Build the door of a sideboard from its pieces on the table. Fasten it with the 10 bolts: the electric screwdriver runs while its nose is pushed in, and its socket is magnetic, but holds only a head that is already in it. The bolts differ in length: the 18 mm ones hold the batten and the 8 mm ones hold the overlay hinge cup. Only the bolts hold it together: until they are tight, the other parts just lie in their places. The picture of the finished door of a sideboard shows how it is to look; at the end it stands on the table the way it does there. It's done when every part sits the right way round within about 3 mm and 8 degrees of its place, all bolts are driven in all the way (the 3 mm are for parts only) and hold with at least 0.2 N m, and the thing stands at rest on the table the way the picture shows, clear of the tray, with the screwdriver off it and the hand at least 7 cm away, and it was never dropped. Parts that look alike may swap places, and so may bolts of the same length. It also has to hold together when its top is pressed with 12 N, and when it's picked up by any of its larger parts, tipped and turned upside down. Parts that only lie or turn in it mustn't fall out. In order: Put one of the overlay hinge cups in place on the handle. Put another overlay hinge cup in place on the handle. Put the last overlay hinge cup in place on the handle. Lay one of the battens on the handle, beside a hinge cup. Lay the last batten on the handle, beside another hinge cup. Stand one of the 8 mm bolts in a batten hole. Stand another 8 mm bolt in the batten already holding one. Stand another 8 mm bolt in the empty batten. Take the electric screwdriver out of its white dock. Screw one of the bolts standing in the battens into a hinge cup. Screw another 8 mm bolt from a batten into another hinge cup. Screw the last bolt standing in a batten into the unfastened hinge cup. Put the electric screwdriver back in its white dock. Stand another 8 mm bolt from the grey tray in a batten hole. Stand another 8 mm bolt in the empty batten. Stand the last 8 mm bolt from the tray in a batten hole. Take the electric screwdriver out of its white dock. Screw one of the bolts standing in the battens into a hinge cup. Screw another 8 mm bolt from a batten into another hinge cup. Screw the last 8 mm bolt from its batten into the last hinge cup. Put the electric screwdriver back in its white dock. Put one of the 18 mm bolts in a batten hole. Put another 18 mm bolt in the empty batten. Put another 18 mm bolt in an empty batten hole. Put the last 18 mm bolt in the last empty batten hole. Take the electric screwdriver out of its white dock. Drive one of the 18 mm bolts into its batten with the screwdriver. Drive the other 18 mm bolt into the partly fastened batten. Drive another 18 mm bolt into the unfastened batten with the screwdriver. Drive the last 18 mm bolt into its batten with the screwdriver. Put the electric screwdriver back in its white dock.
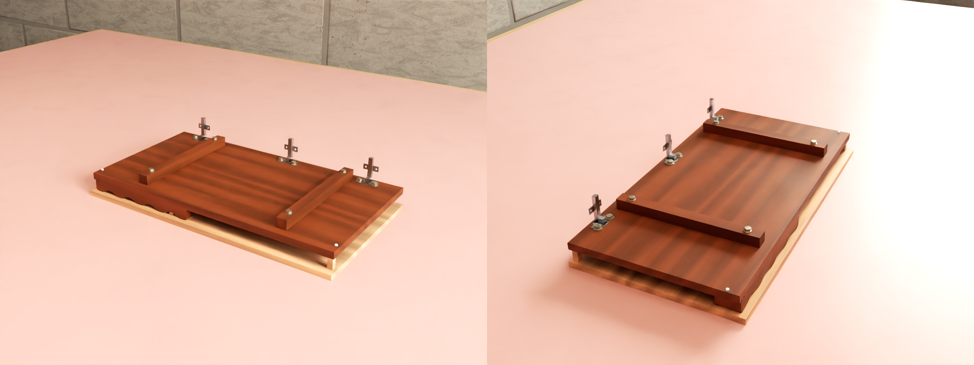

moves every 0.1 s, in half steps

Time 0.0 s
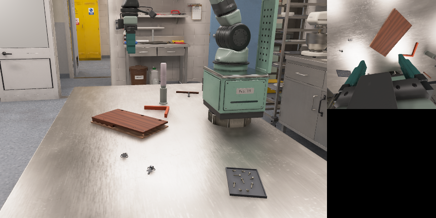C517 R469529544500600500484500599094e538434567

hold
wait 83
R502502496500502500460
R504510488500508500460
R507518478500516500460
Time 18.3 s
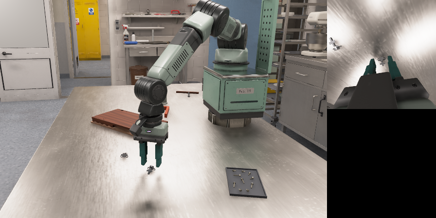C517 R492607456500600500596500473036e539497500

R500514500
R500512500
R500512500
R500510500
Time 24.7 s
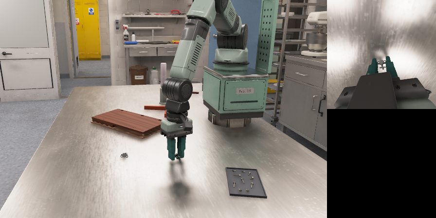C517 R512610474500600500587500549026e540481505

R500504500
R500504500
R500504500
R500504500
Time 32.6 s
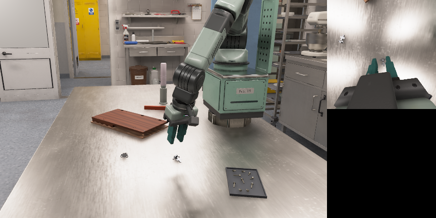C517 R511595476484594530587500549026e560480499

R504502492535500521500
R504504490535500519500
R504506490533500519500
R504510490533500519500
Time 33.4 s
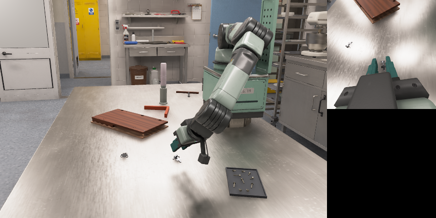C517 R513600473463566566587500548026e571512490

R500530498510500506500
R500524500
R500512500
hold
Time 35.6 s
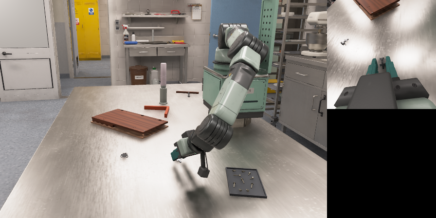C517 R513607472463563568588501548026e569523490

R500504500
R500504500
hold
R500500500
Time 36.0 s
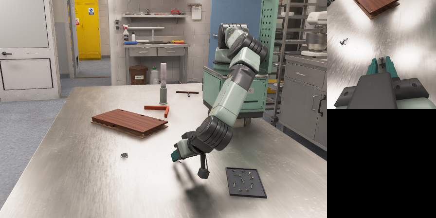C517 R513608472463563568588501548026e569524490

hold
hold
R500500500500500500493
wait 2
R500500500500500500493
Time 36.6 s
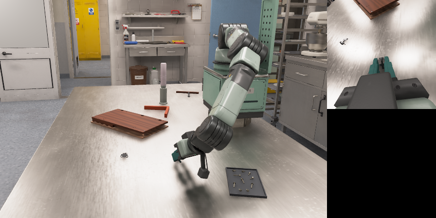C517 R513608472463563568588501548017e569524490

hold
hold
hold
R500500500500500500493
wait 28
R500492500
R500484500
R500476498
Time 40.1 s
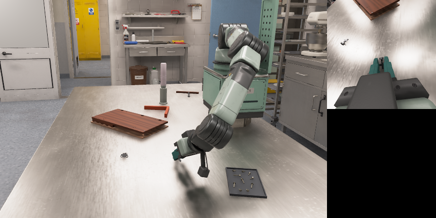C517 R513606472463563568588501548017e569522490

R500476500
R498470510496502498500
R493468524492508496500
R488468544484514491500
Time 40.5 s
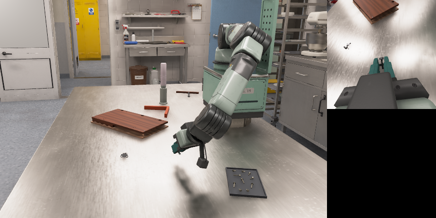C517 R513600474465565567589501546017e570514490

R486476560478518489500
R484484567472522489500
R483488571472524489500
R481490571470524489500
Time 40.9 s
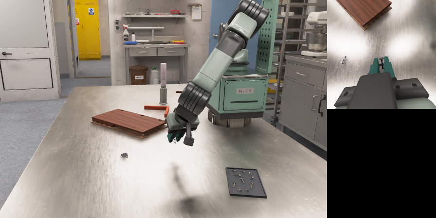C517 R509597488479579558595501533017e567495492

R481492573470524491500
R479492571470524493500
R479494569470522493500
R477494571468524495500
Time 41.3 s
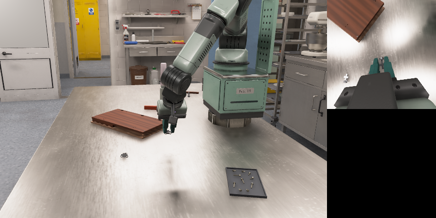C517 R505595502493590542599500516017e556479500

R477496569468524497500
R475496569468524497500
R478496567468524499500
R478498567468524501500
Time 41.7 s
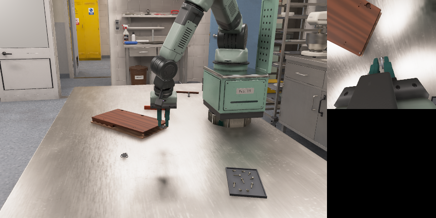C517 R501595516500598521600500499017e541467513

R475498569468524501500
R475498569468522501500
R475498569468522503500
R475500569470522505500
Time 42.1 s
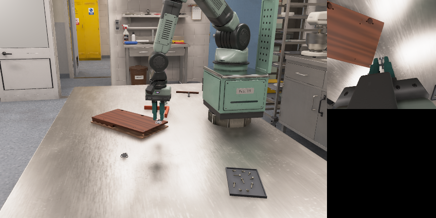C517 R496595530500600499599500483017e521458538

R476500565474522507500
R476498559474520507500
R476498559474520507500
R474500563474520507500
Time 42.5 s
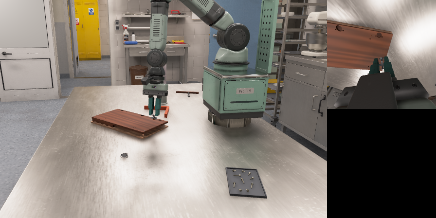C517 R491594543493598481595500469017e507458573

R474500563474522509500
R471502569472524511500e499546694
R469502573472524513500
R469502573471522515500
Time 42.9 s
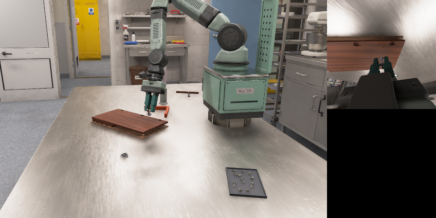C517 R486595556482592465589500455017e506467611

R469504571473522517500
R472506565475522515500
R476512555479518513500
R482516543486514511500
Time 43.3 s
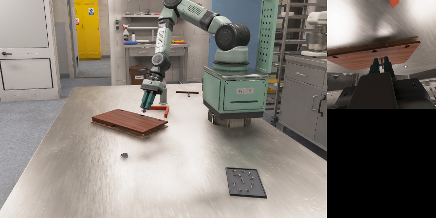C517 R480596569467582453582500442017e517481641

R491518528492508508500
R496518512496504502500
R498514502
R500506498
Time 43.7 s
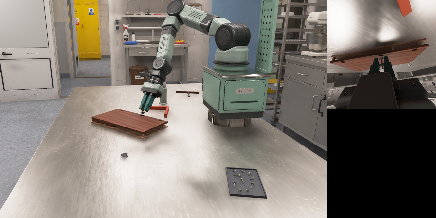C517 R478599573463579451579500439017e521489648

hold
hold
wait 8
R500502500
R500504500502500498500
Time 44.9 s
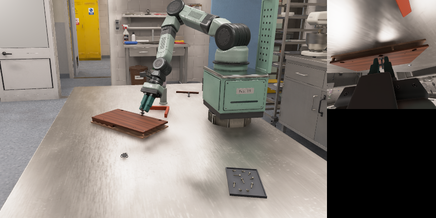C517 R478599573463579452579500439017e521489648

R498506500
R498506500502502498500
R500506500
R500504500
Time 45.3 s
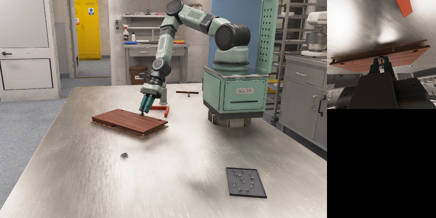C517 R478600573464580453579500439017e519489647

R500504500
hold
R500504500
hold
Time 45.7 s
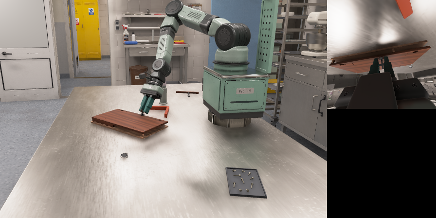C517 R478601573463580453579500438017e519490647

R500500500
hold
hold
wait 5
R500500498
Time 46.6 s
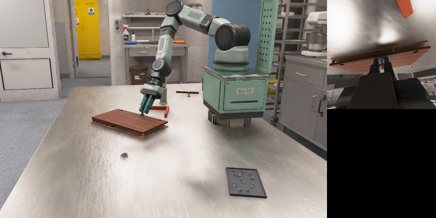C517 R478601573463580453579500438017e519490647

hold
R500500498
R498502498
R498502496
hold
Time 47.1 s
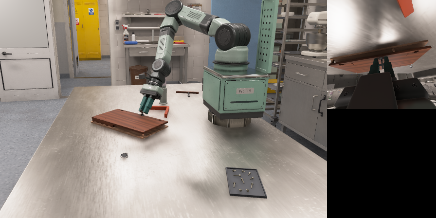C517 R478601572463580453579500438017e518490647

hold
R500500496
hold
hold
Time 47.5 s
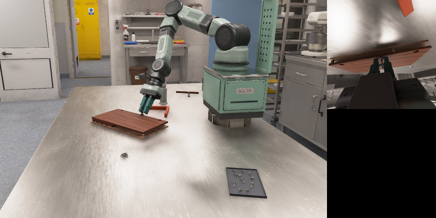C517 R478601572463580453579500438017e518490646

R500500498
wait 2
R500500498496498502500
R500502498492498504500
R500502500488500508500
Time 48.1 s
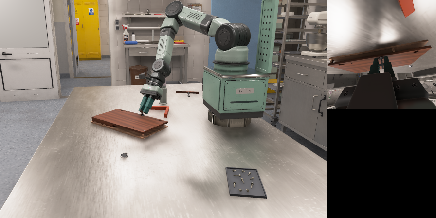C517 R478601572463579451579499439017e520492648

R502504500488500510500
R502502500486500511500
R502500500486500511500
R502498500484500511500
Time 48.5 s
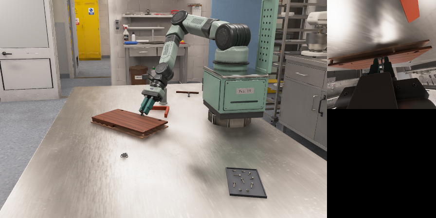C517 R478601572457571444579500439017e529503658

R502500502486498509500
R502502502488500510500
R502502502488500510500
R502502500488500510500
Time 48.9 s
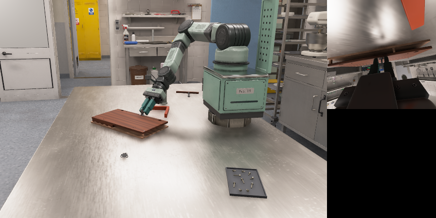C517 R478602572452562438579500439017e538514664

R502502502490500508500
R502502502494500504500
hold
hold
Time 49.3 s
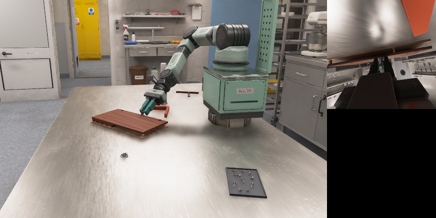C517 R478602573450556434579499439017e544521667

hold
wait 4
R500500500504500496500
R500500500508500494500
R500502500508500494500
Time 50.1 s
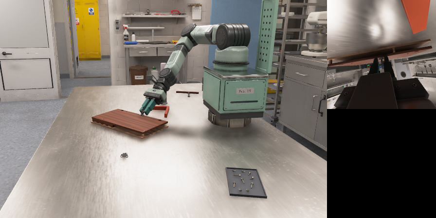C517 R478602572451560436579500439017e542518666

hold
R500504500498500500500
R500504500492500506500
R500502502
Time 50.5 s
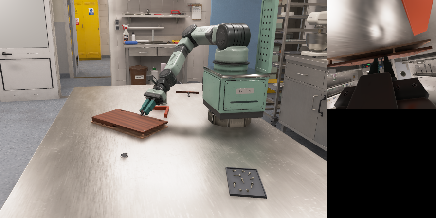C517 R478602572450557435579499439017e543519666

R500500502
hold
hold
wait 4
R502500502
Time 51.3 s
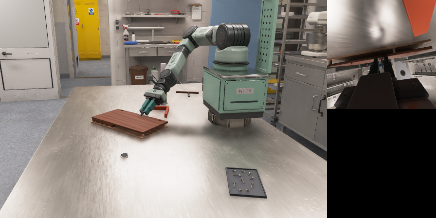C517 R478602573450557435579499439017e544521667

R502502502
hold
R500504502500500500500
hold
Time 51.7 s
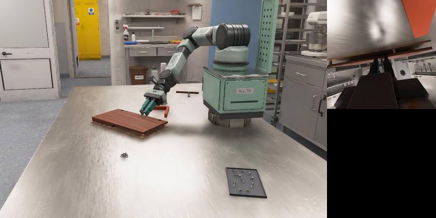C517 R478602573450557434579499439017e544522667

hold
hold
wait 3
Re512514504
R502502502
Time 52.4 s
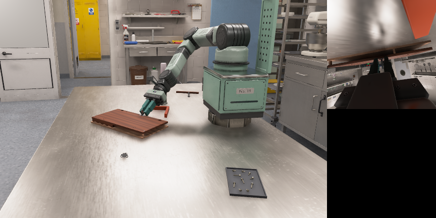C517 R478602573450557434579499439017e545523667

hold
R502504502
R502504502
R502504502
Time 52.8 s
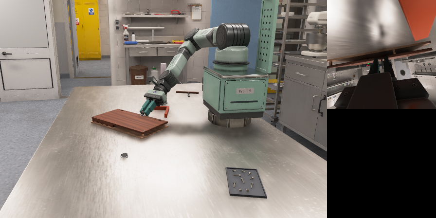C517 R479603573450556434579499439017e546524667

R502504502
hold
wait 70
R502502500
R502500500500500500514
